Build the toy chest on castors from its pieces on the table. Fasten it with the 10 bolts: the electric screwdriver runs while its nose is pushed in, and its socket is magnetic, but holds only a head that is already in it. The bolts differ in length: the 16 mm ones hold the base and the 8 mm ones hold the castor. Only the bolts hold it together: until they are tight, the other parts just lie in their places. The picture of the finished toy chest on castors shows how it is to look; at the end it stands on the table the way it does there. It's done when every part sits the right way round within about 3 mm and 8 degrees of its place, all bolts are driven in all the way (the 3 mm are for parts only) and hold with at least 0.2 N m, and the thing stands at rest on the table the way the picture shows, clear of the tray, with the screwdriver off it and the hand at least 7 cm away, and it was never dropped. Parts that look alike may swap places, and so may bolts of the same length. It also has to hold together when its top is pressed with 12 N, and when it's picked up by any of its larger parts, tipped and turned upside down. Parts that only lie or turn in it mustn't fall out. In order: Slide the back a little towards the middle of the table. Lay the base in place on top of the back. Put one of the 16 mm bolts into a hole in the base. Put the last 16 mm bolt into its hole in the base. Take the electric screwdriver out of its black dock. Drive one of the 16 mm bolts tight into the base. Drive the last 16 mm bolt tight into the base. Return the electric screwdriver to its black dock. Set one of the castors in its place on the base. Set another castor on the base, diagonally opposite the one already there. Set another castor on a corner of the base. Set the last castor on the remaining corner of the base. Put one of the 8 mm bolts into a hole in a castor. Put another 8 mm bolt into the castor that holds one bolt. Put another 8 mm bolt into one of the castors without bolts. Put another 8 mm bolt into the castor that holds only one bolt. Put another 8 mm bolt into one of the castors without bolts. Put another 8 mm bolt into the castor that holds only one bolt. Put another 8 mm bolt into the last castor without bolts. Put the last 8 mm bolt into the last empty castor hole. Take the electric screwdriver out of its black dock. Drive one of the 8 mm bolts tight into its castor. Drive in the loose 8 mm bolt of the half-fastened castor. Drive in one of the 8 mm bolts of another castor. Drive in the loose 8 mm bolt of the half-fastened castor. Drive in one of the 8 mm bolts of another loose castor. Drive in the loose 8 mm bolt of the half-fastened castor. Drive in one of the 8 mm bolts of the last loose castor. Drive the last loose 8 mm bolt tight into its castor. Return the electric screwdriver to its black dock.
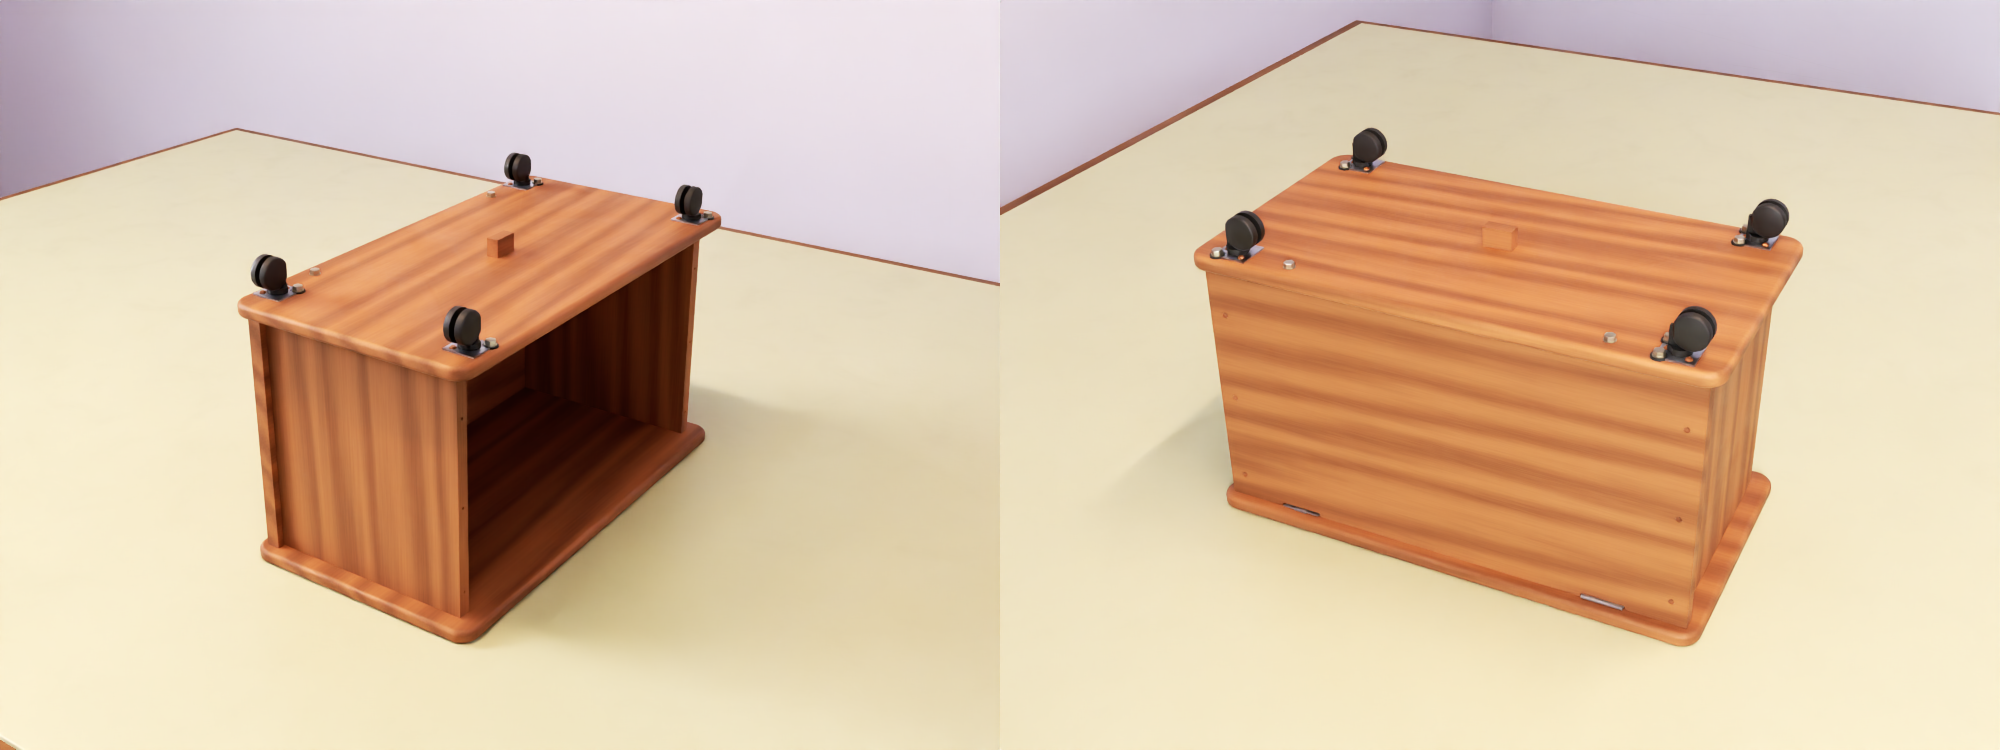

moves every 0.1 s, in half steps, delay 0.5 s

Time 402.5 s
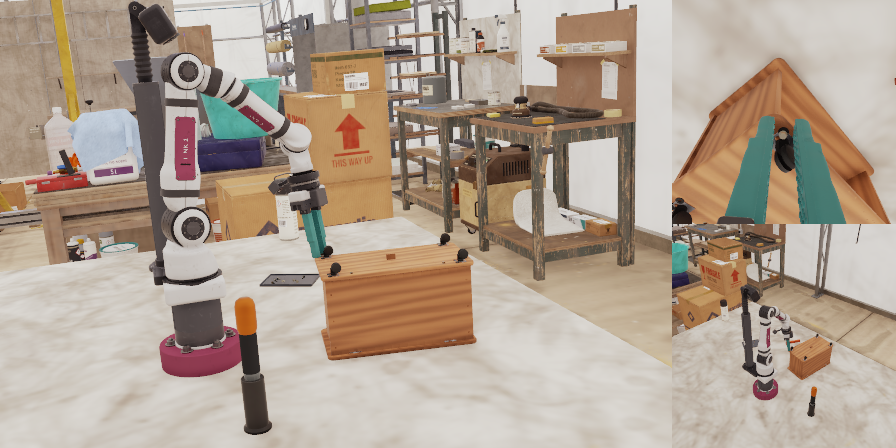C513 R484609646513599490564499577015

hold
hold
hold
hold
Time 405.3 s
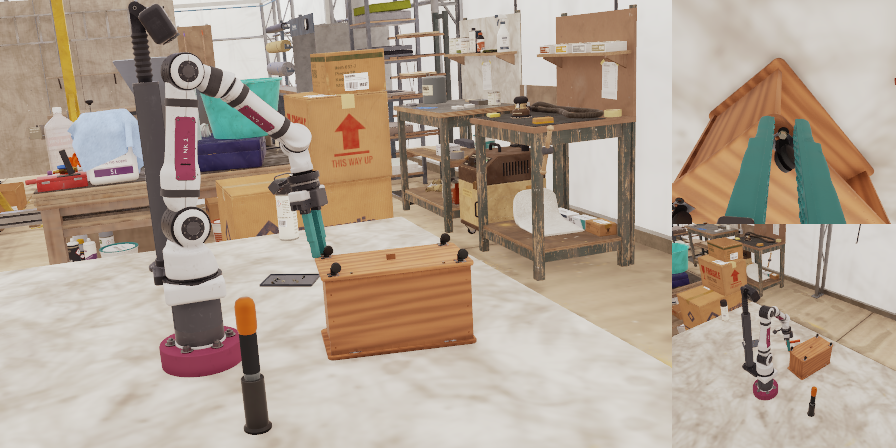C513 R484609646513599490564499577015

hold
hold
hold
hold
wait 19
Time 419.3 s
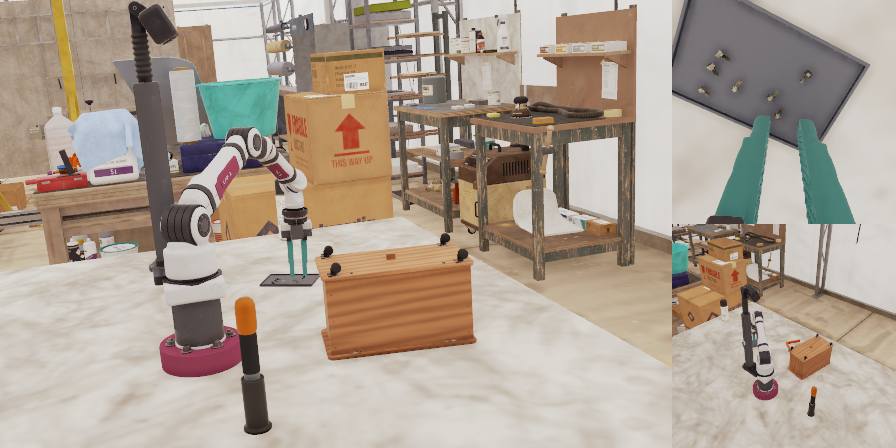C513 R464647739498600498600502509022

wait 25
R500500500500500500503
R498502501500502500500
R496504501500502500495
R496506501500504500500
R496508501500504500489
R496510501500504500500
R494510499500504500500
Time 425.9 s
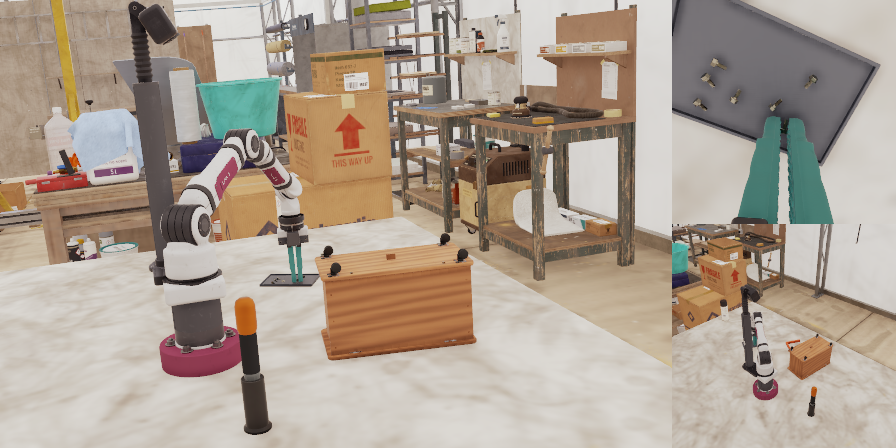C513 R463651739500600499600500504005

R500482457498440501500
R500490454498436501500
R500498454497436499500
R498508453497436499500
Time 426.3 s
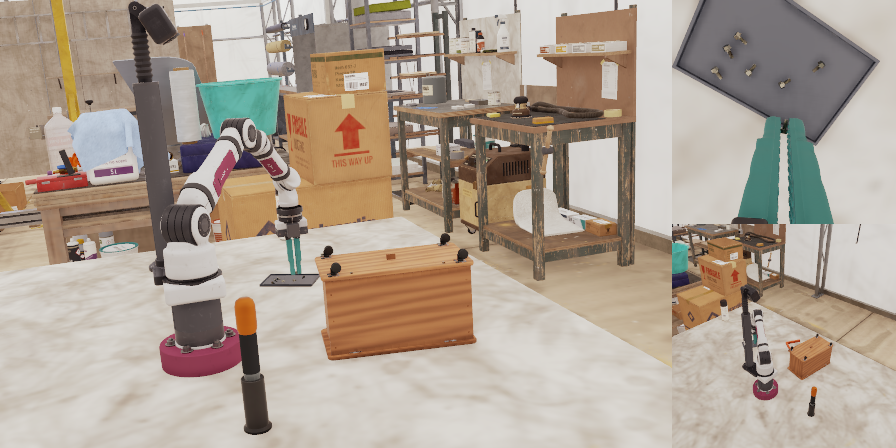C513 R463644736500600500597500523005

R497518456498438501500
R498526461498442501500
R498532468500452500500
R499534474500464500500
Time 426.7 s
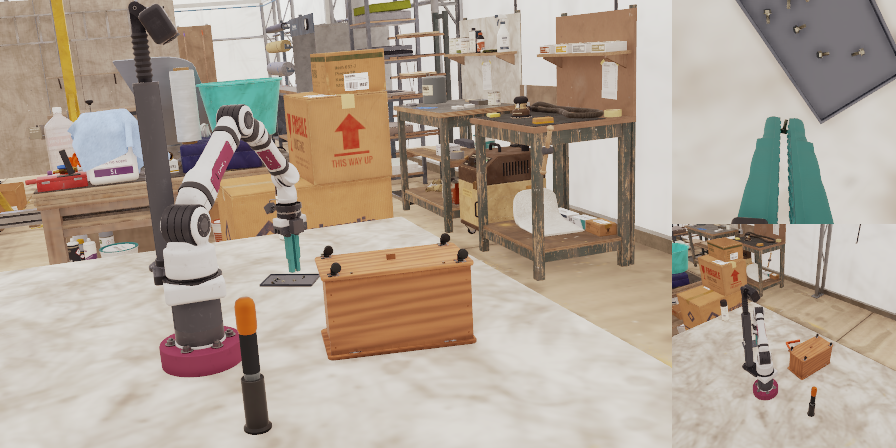C513 R463641727501600499578500562005

R499532481500476500500
R499528488499486498500
R501522494499494498500
R502516499500498500500
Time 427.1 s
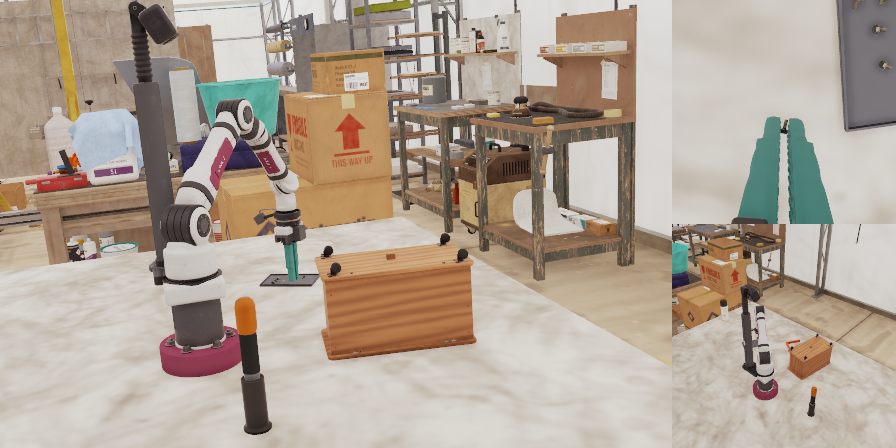C513 R462645718501600499545500589005

R500510500
R500504500500500500515
R500502500500500500507
hold
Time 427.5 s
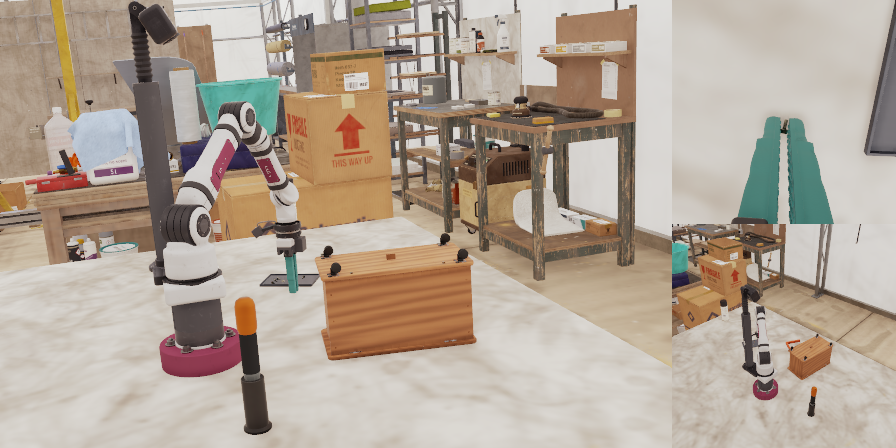C513 R462651715502600499531501595005

R500500500
hold
hold
hold
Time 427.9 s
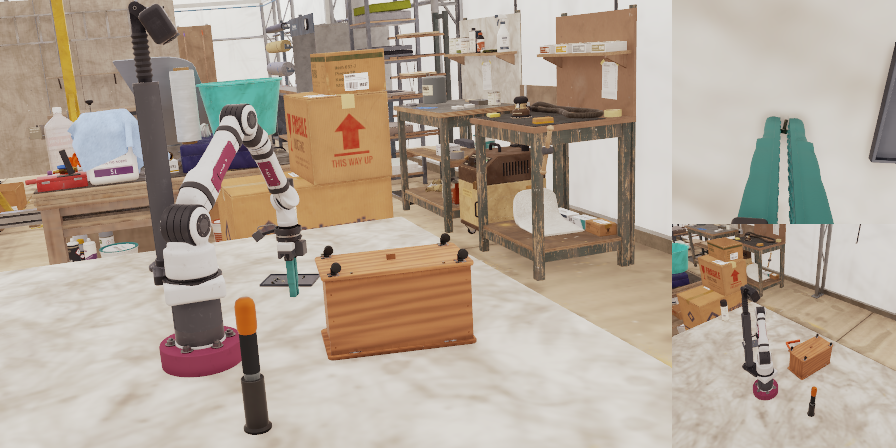C513 R462653715501600499530501595011

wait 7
R500500500500500500505
R500498500
R500494500
R500490500501500504500
R500484500504502509503
R498478501510504518500
R498476501513506527500
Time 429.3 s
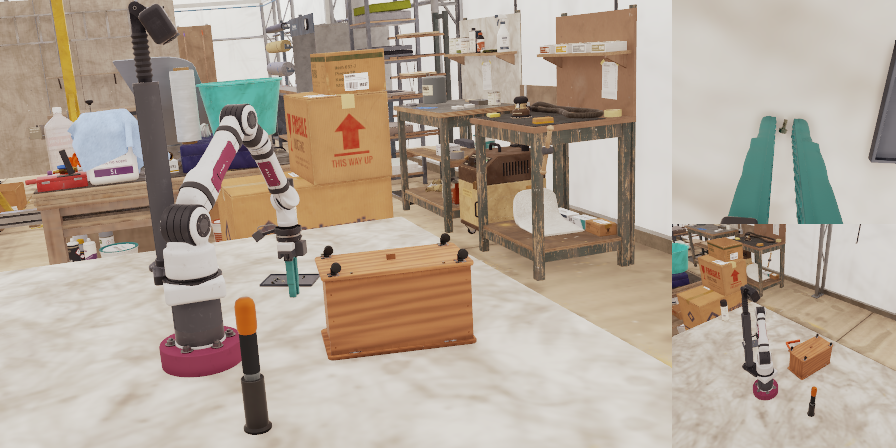C513 R462653715501600499530501595012

R497474499517508539500
R497474499522510548500
R496478501524512554500
R498484501526512557504
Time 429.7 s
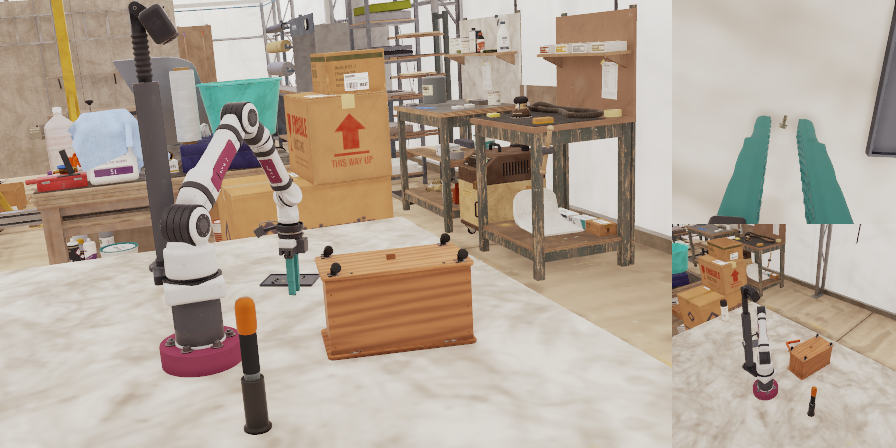C513 R462651715498600500531500595020

R500492500527512561500
R502500499527512561500
R503508501526510557500
R504516499524508554504
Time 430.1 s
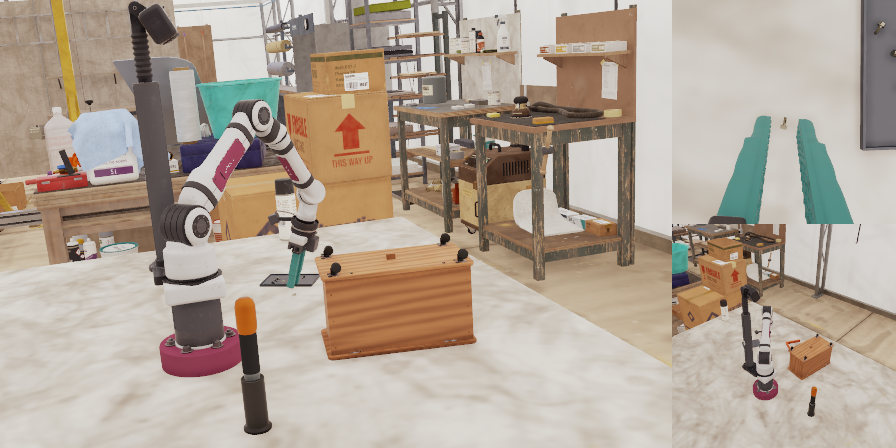C513 R461645715469594515537498593020

R503522498520508544504
R503526498513506534504
R502522499510504522500
R500516500506502513500
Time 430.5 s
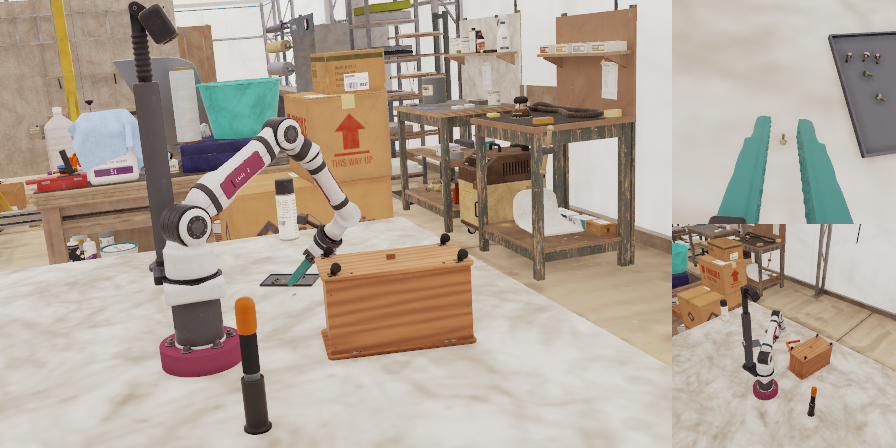C513 R460644715436569534546499589020

hold
hold
R500500500500500500503
hold
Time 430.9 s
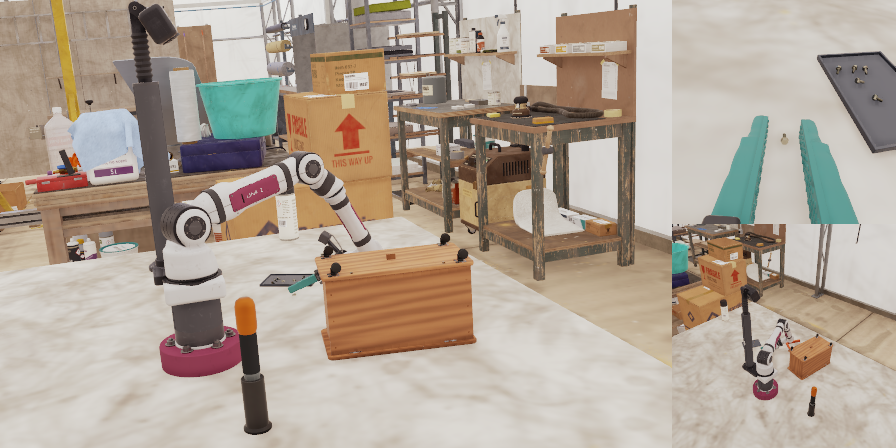C513 R461648715421543544550503587024

hold
hold
R499500498500500500503
R499500498500500500494
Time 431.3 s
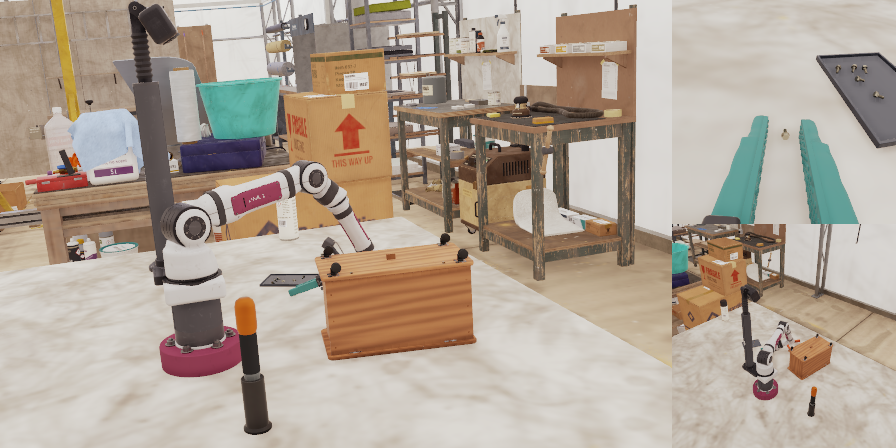C513 R461649715420539545550503586024

R500500500
hold
hold
hold
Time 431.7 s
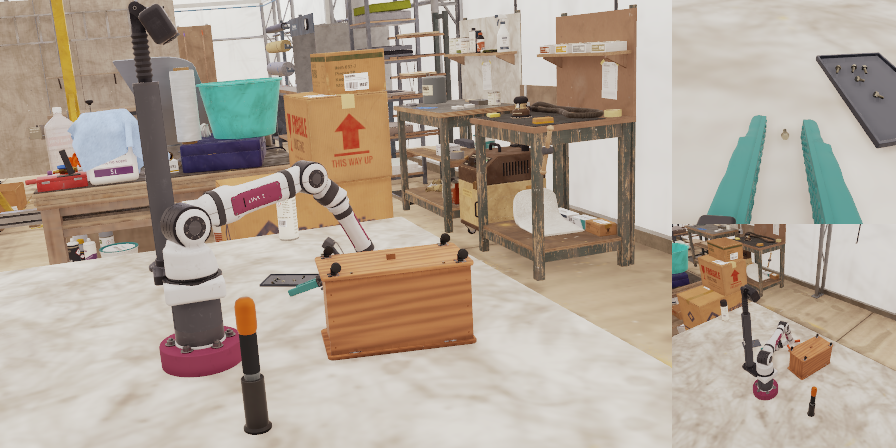C513 R461649715420539545550503586027

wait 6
R500500500500500500497
R501502502500498500507
R501502502500496500490
R501502502500494500495
R499502503500494500493
R498504504
R498506504500498500500
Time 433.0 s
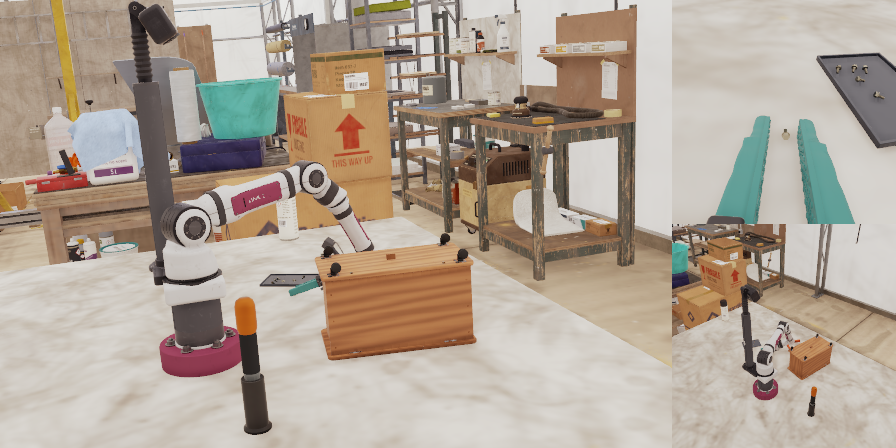C513 R461649715420539545550503586021

R497506502
hold
R498502501
hold
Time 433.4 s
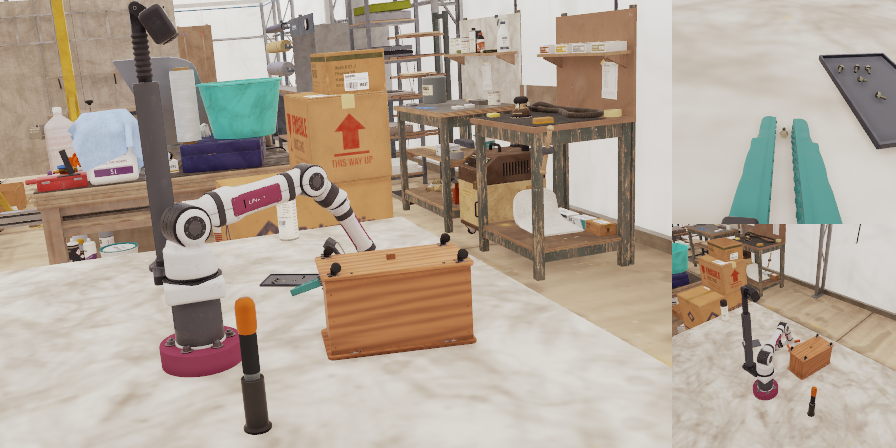C513 R461649715418539542547503588013

hold
hold
hold
hold
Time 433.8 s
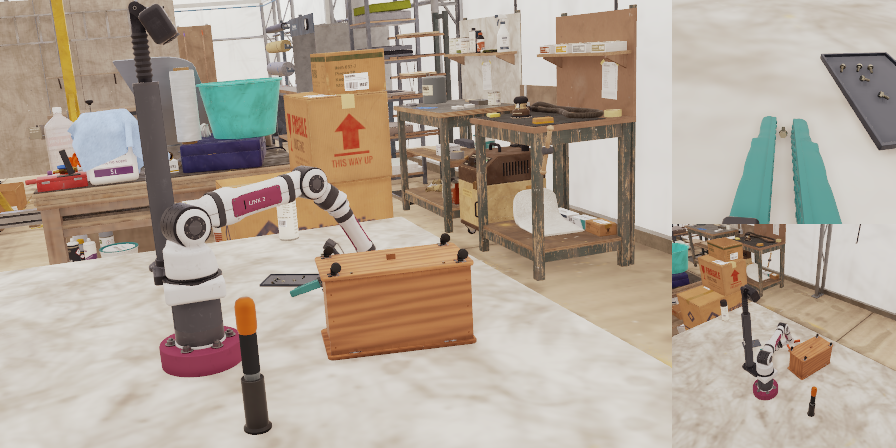C513 R460650716418539542546503589011

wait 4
R500500500
hold
R500498500
R500500500500500500503
R500500500500500500503
R500500500500500500494
hold
hold
hold
R500500500500500500493
hold
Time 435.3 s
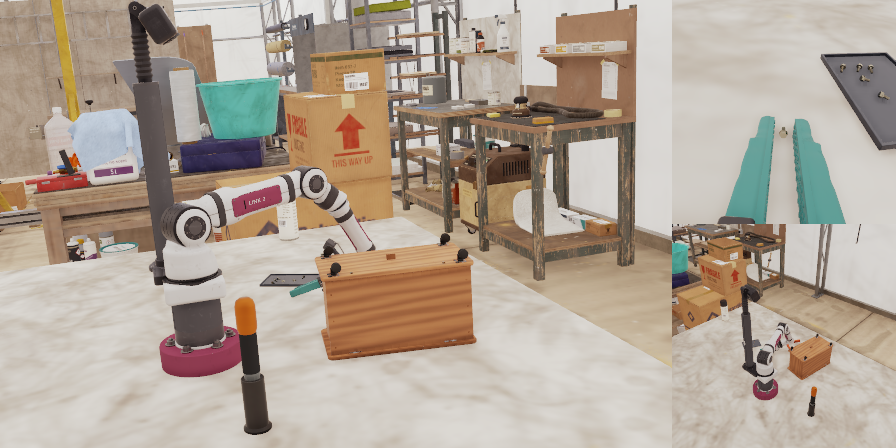C513 R460650716418539542546503589014

hold
hold
hold
hold
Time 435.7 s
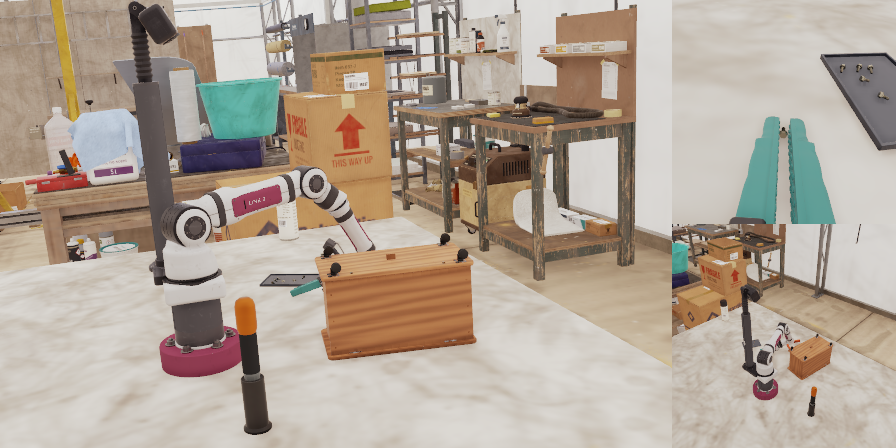C513 R460650716418539542546503589006

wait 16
R500498500
R500494500
R502486499
R501474497501498497500
R502458492503496493500
R505440482505494489500
R507426471506492484500
R508416461509488477500
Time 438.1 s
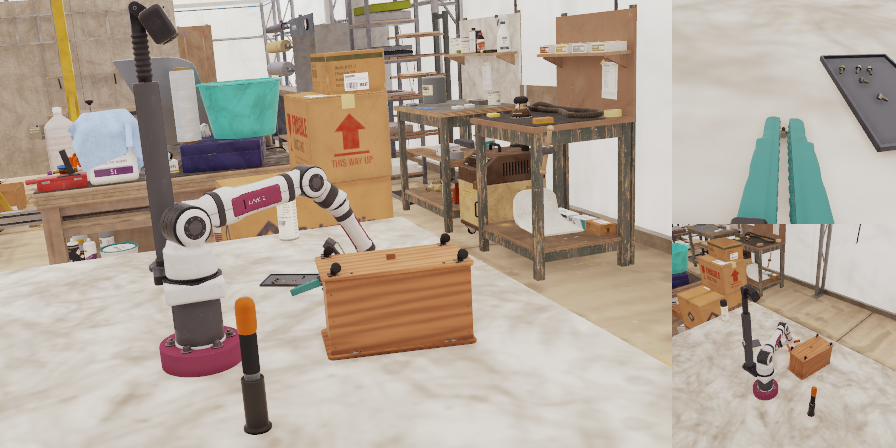C513 R460650716418539542546503589006

R508410454511484473500
R511408449512480471500
R514408442512478468500
R515410437513476465500
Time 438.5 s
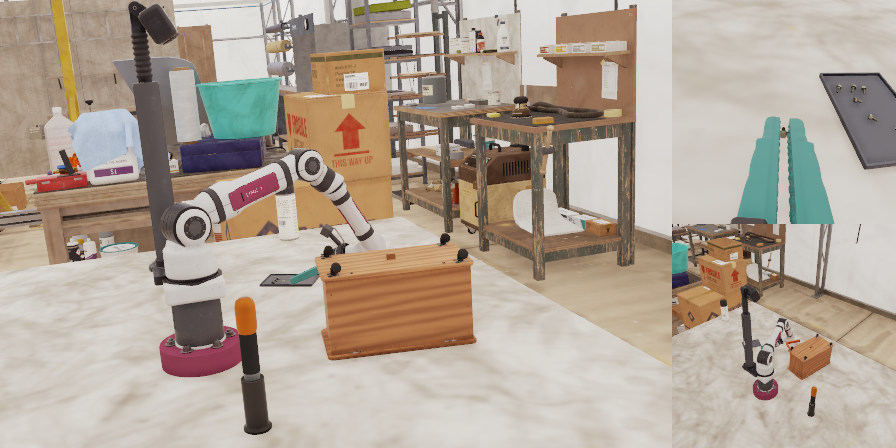C513 R461640713420543541544498590006

R517414433512474461500
R521420428511472456500
R522428422510468454500
R525438416508464451500
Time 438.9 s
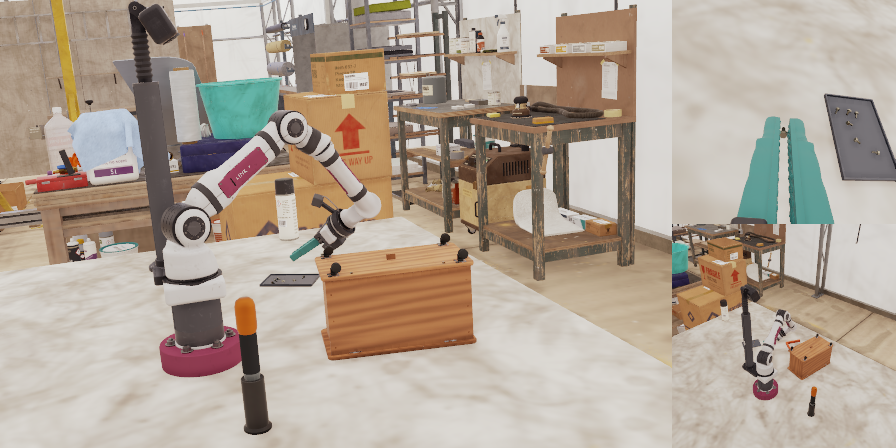C513 R463624705425554538535484592006

R528450413505462451500
R531462409503460447500
R530474405500458447500
R530486405498458446500
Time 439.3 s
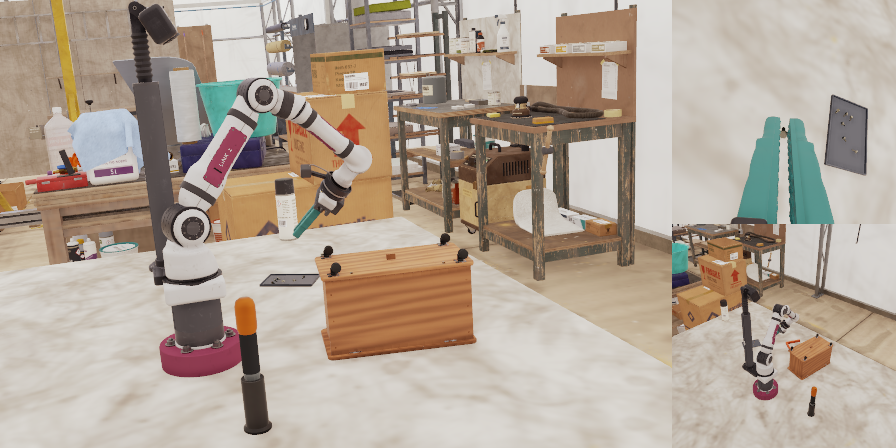C513 R468604690440573532509466594006

R531496407494458448500
R531506409490458449500
R528514416489462455500
R525522426488468460500
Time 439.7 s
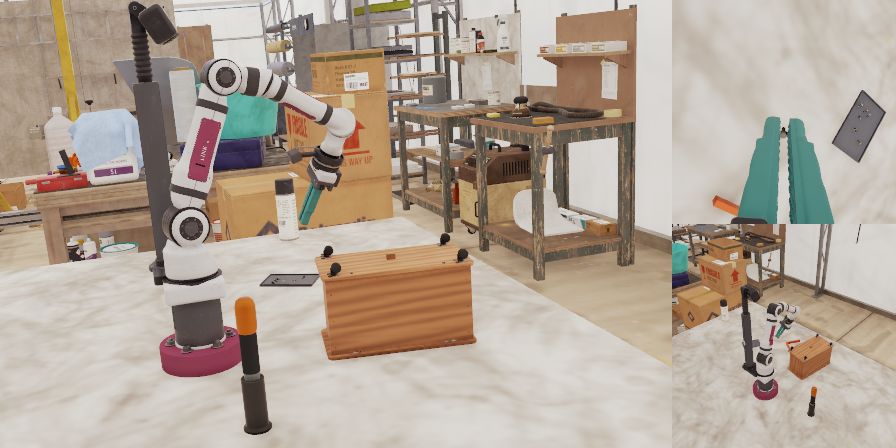C513 R474594671463590524471465589006

R520528441489474469500
R513530458490482478500
R508526473493488486500
R504518488
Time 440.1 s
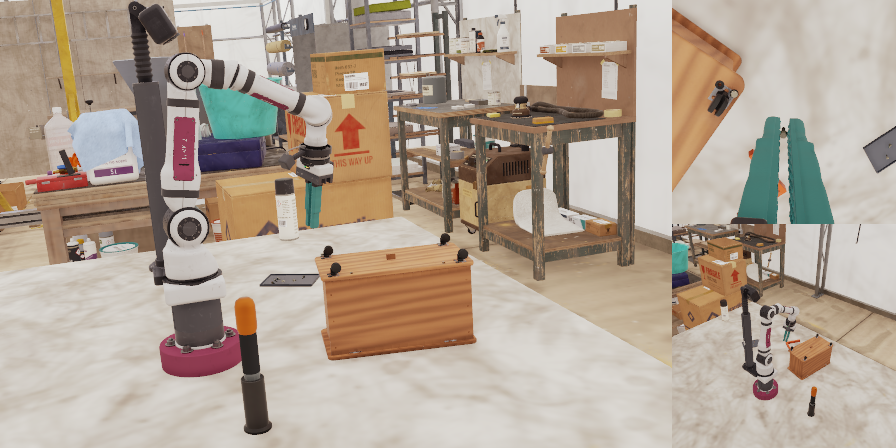C513 R480594653492599515437484576006

R502512496
hold
hold
hold
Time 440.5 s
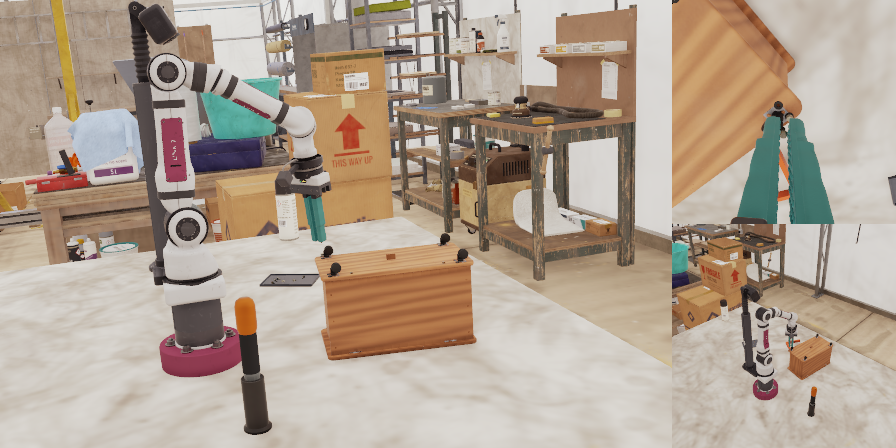C513 R484600642509599509424501565006

hold
hold
hold
hold
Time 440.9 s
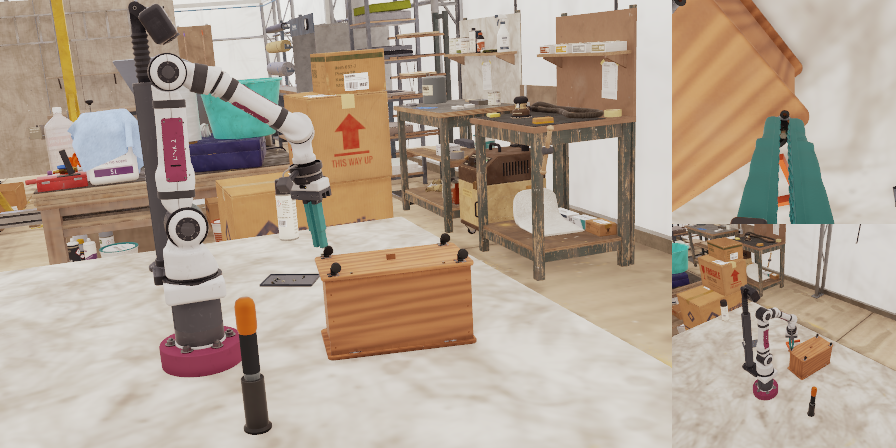C513 R484602641511599508423503564006

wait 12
R500502500
R500504500
R499508498
R499510498
R499512498
R499514498499500503500
R500514500
R500512500
R500508500
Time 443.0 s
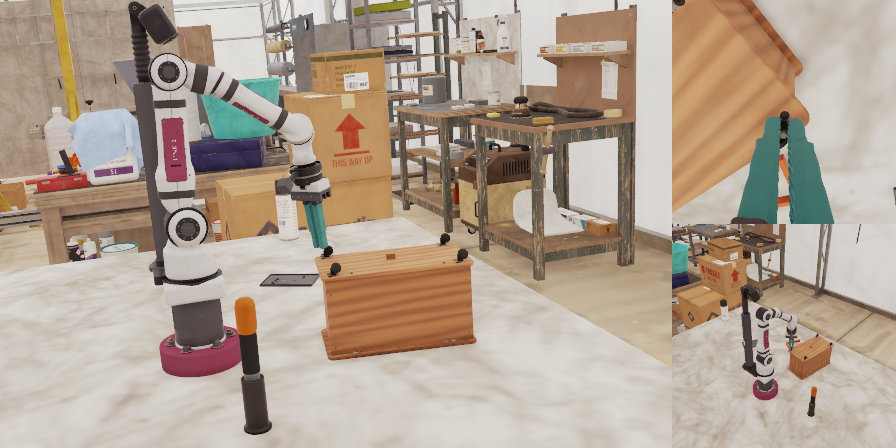C513 R484603641511599508423503564006

R500508500
R500506500
R499504498
R499504498
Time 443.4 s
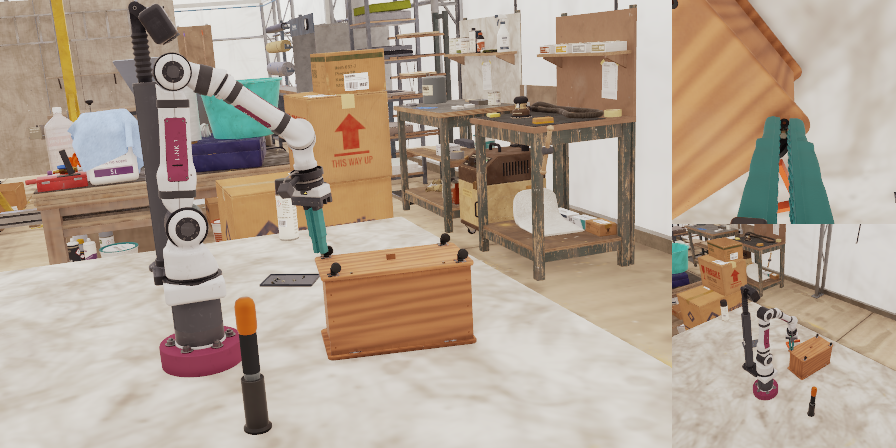C513 R484606641510599508423502564006

hold
hold
hold
hold
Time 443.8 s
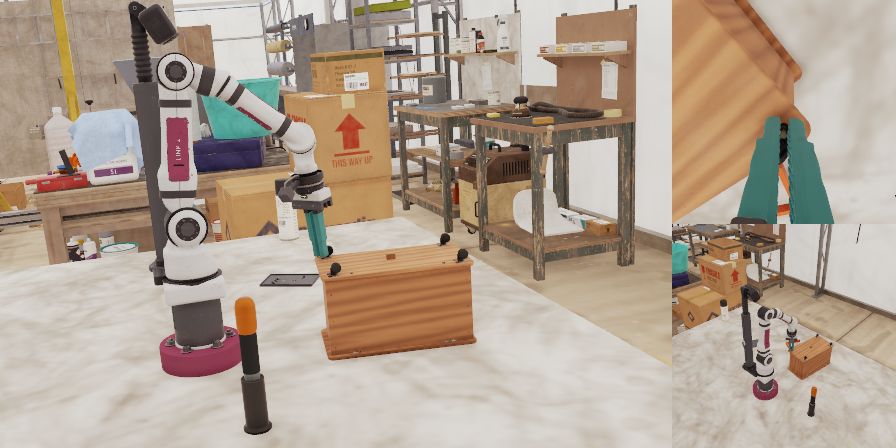C513 R484607641510599508423503564006

hold
hold
hold
hold
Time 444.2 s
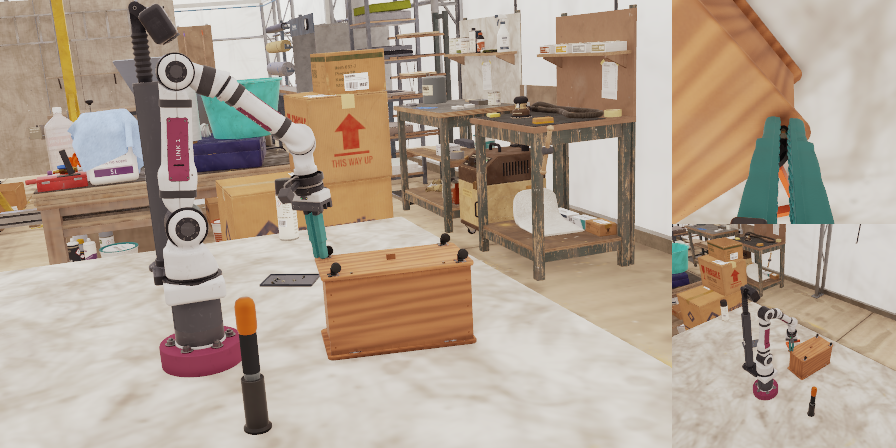C513 R484608640510599508423503564006

hold
R500502500
hold
R500502500
R500502500
R500502500
R500502500
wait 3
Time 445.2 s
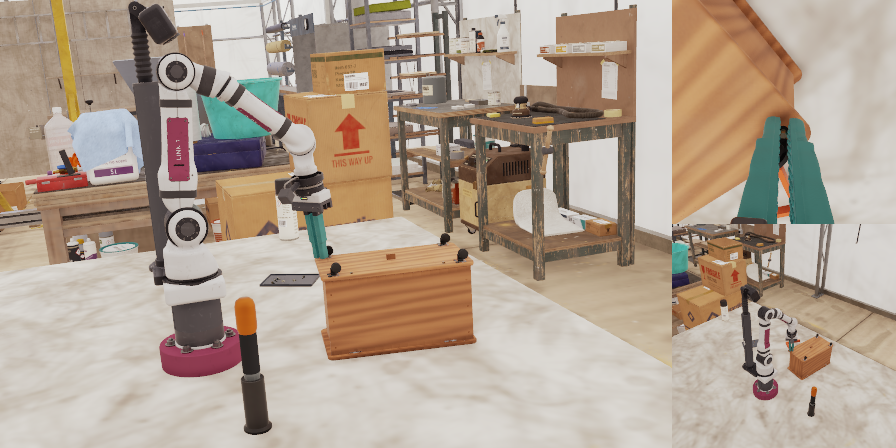C513 R484608640510599508423503564006

hold
hold
R500502500500500500514
R500502500500500500509
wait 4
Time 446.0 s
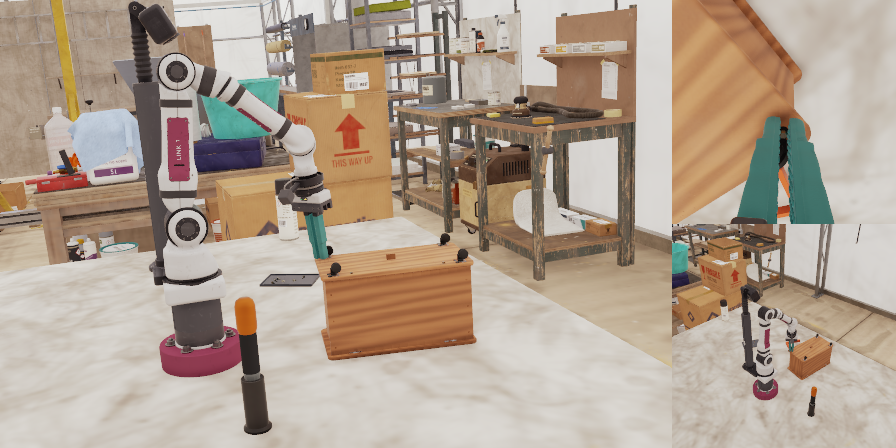C513 R484609640510599508423503564006

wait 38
R500498500
R499496498
R499492498
R499484498
R500476500
R497468499498498501500
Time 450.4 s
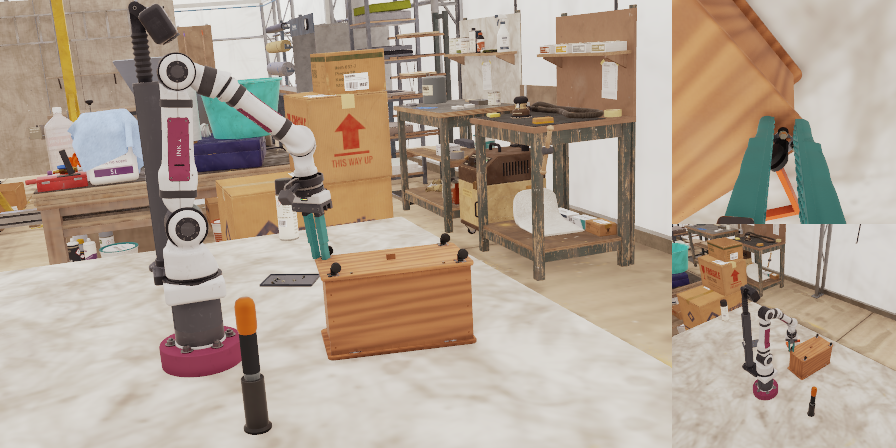C513 R484609640510599508423503564015

R495464503496496501500
R492464513489490502500
R490466524481484503504
R484472537472476505500
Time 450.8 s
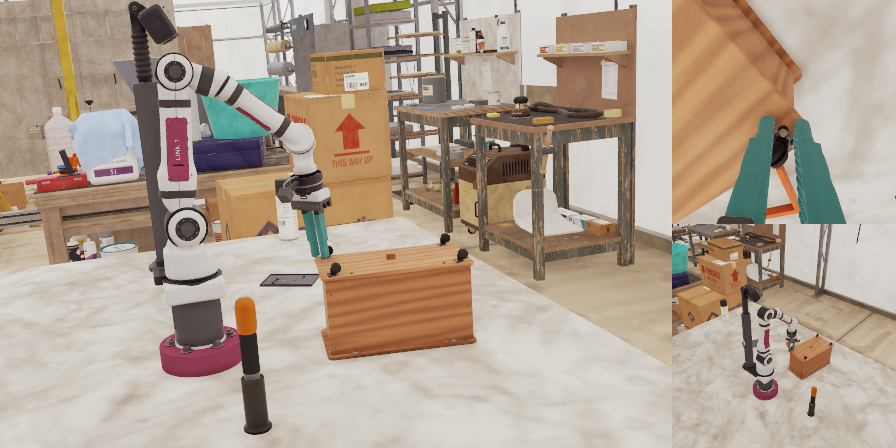C513 R484607640510599508423503564015

R481476551465468505500
R478480563460462505500
R476484572456458503500
R479490577457454500500
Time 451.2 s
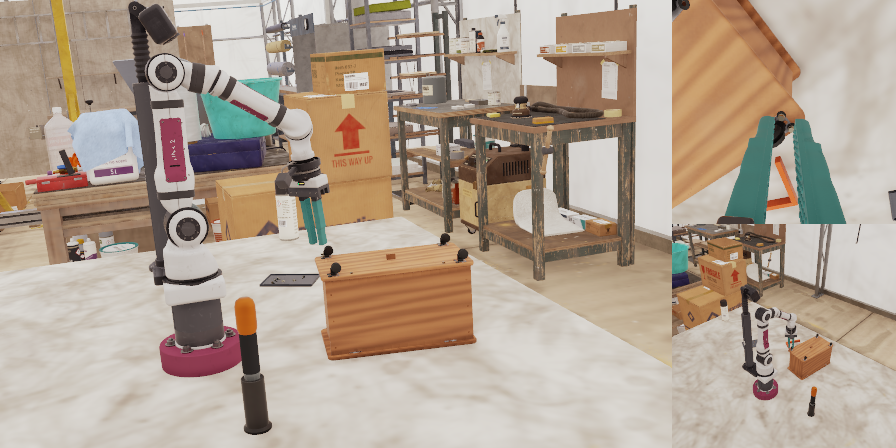C513 R483600641509599504421505561015

R482494580458452499500
R481496583459452496500
R482500584461450492500
R483504586463450491500
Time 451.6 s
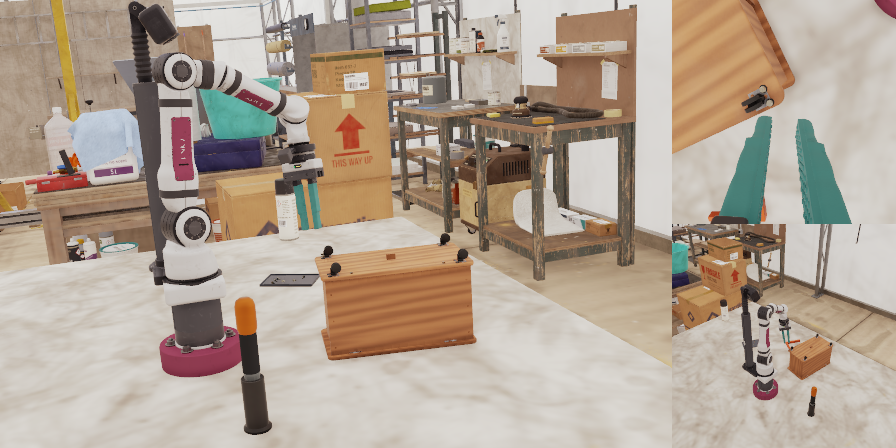C513 R479594651508598482410515540019

R483508586464448490504
R485510589468446488500
R488512590471444488500
R488518590474444486500
